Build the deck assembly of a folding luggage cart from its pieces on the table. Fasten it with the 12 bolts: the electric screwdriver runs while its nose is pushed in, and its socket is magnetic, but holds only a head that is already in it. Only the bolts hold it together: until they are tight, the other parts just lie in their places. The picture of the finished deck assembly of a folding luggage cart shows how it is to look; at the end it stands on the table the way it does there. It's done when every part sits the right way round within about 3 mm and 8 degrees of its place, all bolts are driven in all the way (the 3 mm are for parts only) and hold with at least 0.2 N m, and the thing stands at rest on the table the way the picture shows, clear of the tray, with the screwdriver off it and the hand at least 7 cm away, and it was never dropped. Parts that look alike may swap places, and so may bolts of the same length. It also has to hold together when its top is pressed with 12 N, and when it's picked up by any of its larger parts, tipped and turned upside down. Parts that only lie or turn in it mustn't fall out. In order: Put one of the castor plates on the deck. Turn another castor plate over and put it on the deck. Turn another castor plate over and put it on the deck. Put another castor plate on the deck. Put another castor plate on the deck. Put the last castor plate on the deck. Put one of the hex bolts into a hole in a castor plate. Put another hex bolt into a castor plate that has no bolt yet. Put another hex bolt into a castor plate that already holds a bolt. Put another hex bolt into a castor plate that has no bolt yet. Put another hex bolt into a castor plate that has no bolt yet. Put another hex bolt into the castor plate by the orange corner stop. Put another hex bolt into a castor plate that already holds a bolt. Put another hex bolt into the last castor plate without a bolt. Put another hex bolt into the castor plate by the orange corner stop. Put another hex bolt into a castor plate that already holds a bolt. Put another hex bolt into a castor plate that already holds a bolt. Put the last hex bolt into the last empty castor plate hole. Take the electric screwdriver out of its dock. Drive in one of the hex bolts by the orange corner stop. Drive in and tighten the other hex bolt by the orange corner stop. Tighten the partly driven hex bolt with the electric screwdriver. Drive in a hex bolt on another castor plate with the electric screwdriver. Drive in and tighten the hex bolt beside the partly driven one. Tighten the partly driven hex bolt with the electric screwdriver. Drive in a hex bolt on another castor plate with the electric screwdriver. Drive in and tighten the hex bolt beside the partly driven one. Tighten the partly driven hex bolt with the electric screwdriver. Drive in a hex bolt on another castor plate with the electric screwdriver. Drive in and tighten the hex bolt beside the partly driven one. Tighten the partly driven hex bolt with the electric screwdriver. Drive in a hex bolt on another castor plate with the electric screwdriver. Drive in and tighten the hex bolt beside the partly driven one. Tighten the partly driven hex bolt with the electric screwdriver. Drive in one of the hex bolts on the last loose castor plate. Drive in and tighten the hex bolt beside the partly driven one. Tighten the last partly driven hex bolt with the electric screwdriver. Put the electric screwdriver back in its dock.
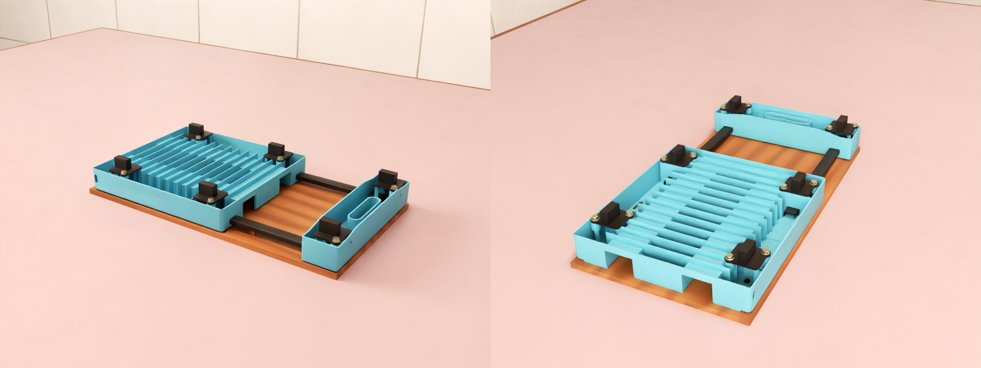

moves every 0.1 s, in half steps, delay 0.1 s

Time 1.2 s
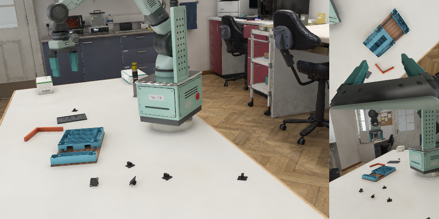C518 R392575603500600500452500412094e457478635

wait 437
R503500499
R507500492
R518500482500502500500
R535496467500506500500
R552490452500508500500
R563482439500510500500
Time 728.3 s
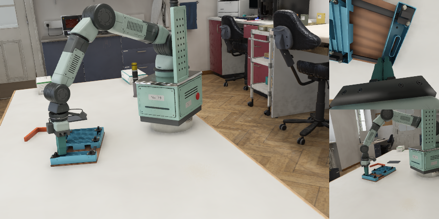C518 R389644564494600497549501413006e431524603

hold
hold
hold
hold
hold
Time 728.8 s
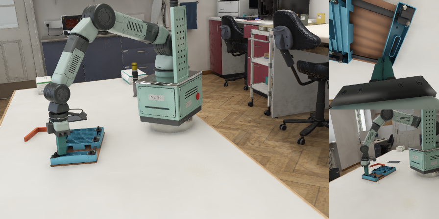C518 R389644564494600497549501413006e431524603

hold
hold
hold
R500500500500500500515
R500500500500500500503
hold
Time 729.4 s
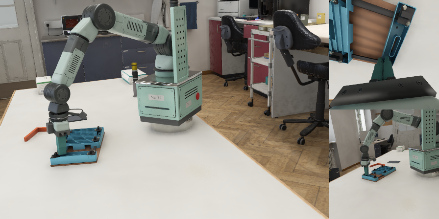C518 R389644564494600497549501413006e431524603

R500498500
R500494500
R499486502
R498478506
R490466513
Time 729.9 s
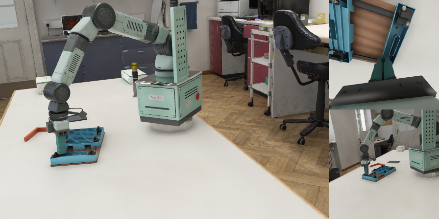C518 R389643564494600497550501413008e431523603

R482452527500500500540
R476438544500500500540
R471428555500500500540
R469428561501500498540
R469428567501500498530
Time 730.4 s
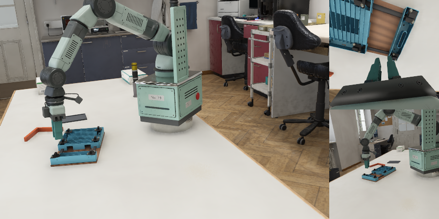C518 R384629572494600497549501413028e431512612

R469432572
R470436574
R470438579
R471440583501500498500
R474446586
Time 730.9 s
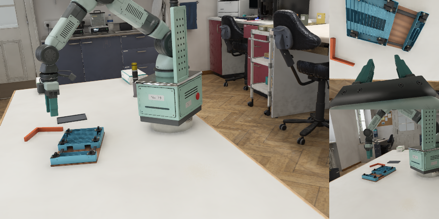C518 R376611592494600497550500413058e432500627

R475452589
R477458590
R479462595
R482466598
R483472601503500499500
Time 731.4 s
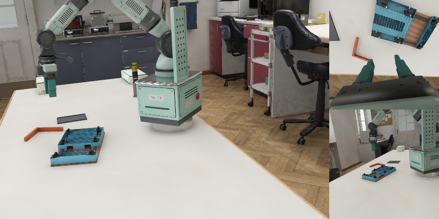C518 R370598616495600497550500413058e434492643

R486476600
R489480601
R496482602
R498486605501500498500
R501490604
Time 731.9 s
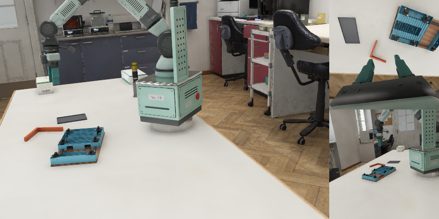C518 R367592643495600498550501413058e437489656

R505494605
R509496605
R512498604
R514498605501500498500
R517500602
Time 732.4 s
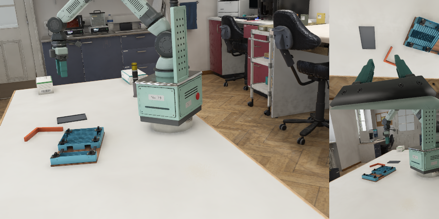C518 R369590671496600498550500413058e440487669

R520500601
R522500601
R524500600
R529500598
R531500599503500499500
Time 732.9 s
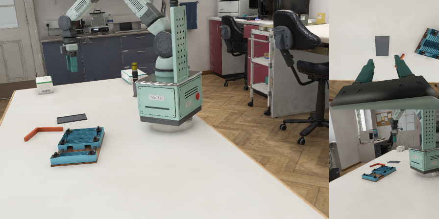C518 R374590698497600498550500413058e443488681

R536502599
R538504597
R543504597
R542506593501500498500
R548506595
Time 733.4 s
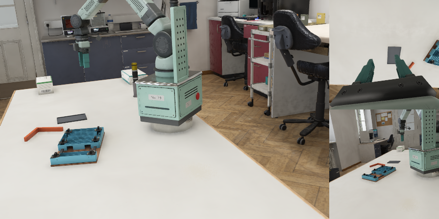C518 R384591723498600499550500413058e448489692

R551508592
R555508593
R557510588
R560508587
R561508585501502498500
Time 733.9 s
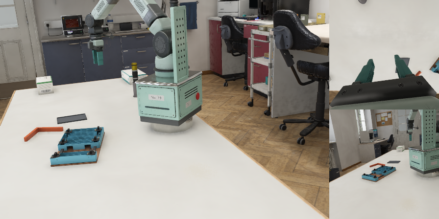C518 R399593748498600499550500413058e454493704

R563510584
R564510577
R569508575
R574506573
R577506572
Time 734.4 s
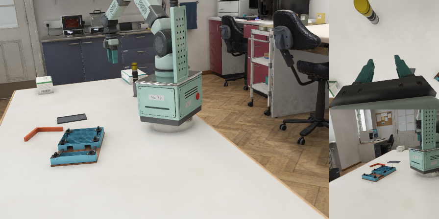C518 R416595769499600499549499413058e461497715

R578506568501500498500
R574502562
R570502556
R557502545
R538500528
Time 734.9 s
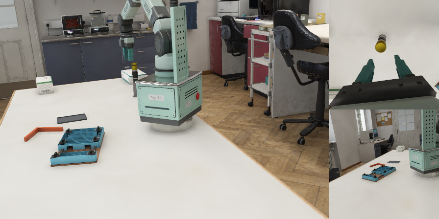C518 R436596787500600499549499413058e471501723

R522500515
hold
hold
hold
hold
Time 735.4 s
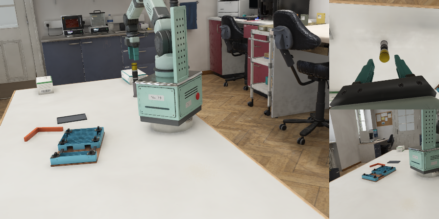C518 R442596791500600499549499413058e473502725

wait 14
R500502500
R500508500
R499520497503498499500
R497534497
R497546497
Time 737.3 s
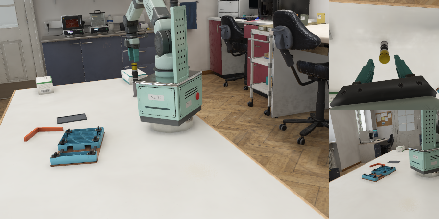C518 R441599790500600500550500413058e473502725

R501556498
R500560500
R499560502
R500556500
R501548498
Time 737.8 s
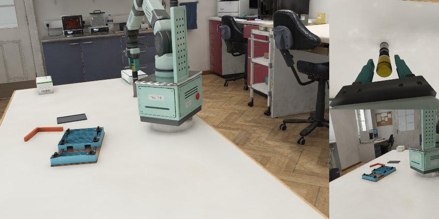C518 R441614790500600500550500413058e471509729

R500534500
R500520500
R500508500
R500504500
R500502500500500500460
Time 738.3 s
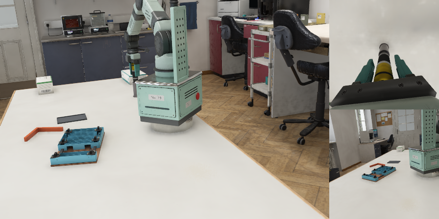C518 R441620790500600500550500413058e470513731

R500500500500500500460
R500500500500500500460
R500500500500500500461
hold
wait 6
Re509502504
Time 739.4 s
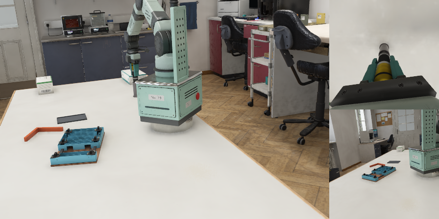C518 R441621790500600501550500413034e470513732

hold
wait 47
R500498500
R500492500
R500480500
R500460500
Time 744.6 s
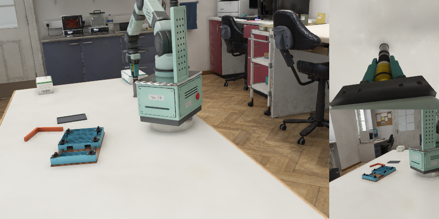C518 R441620790500600501550500413034e471513732

R499442502
R499432502
R499430502
R500430500
R493434495
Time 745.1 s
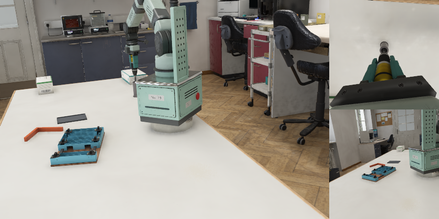C518 R441606790500600501550500413034e473506728

R479442487500496500500
R462454476500492500500
R442468462500490500500
R429478447500486500500
R422484438500484500500
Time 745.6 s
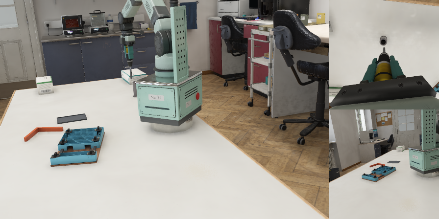C518 R434593785500600501554500416034e471499722

R419486433500484500500
R421488429500484500500
R429490430498484499500
R431490425497484501500
R431490420499484502500
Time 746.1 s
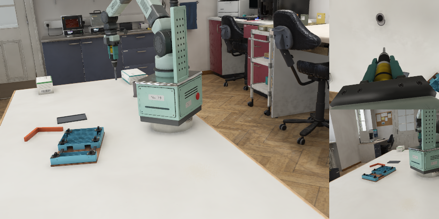C518 R413590768501600500566500425034e463495714

R433490419500484500500
R439492421500484500500
R440492413500482500500
R446494414500484500500
R448494410500484500500
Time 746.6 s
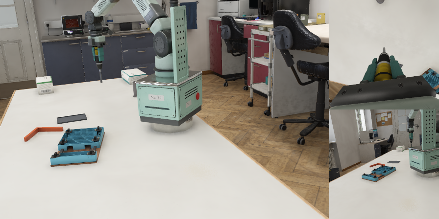C518 R396588747500600500576500436034e456492705

R451494409500482500500
R455496408500482500500
R458498406500484500500
R464498403500484500500
R468498403500482500500
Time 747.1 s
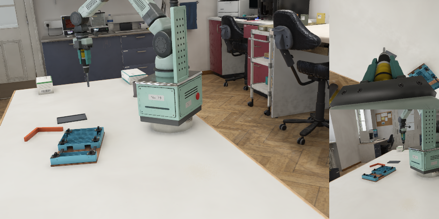C518 R383587722500600501586500448034e450490696

R470498404497482501500
R473498401497482501500
R480498399500484500500
R484500396500482500500
R487502398500482500500
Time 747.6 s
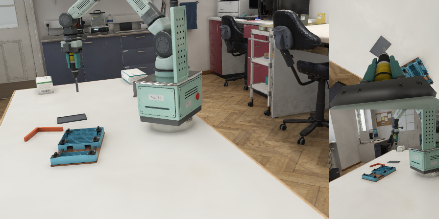C518 R375587696500600500593500463034e446488686

R491504395500482500500
R497506395500482500500
R500506399500482500500
R505510396500482500500
R511514399500482500500
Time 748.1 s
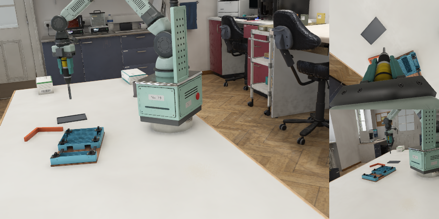C518 R373589669500600501598500479034e442487676

R514518400498482499500
R518520402498482499500
R522526403500482500500
R524530408500482500500
R527536412500484500500
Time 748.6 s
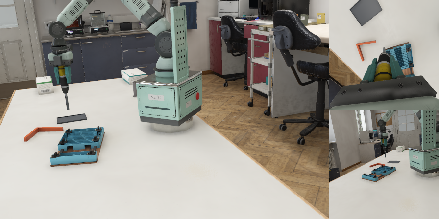C518 R377594642500600500600500495034e439488666

R528538425500486500500
R521538448500490500500
R513536467498494499500
R507532483498496499500
R502524494
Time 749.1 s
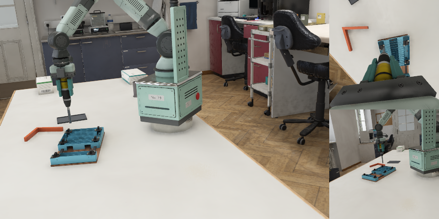C518 R383605625500600500600500506034e434491657

R500514500
R500506500
hold
R500498500
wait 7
R500498500502500501500
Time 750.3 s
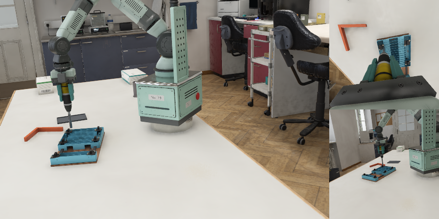C518 R383609624500600500600500507034e432493656

hold
hold
hold
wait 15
R496500505499500497500
R491502511497500497500
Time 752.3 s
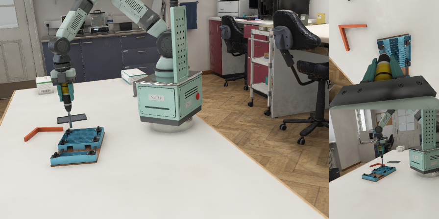C518 R383609624500600501600500507034e432493656

R484504517494500493500
R482504518495502491500
R487506516497502492500
R492506510498500495500
R497504503497500497500
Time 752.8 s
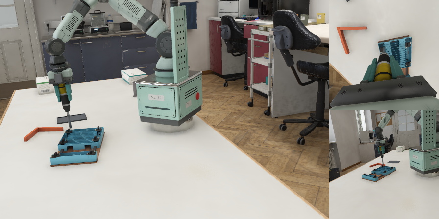C518 R379610629506600497600494506034e428497661

R500502500
hold
hold
hold
hold
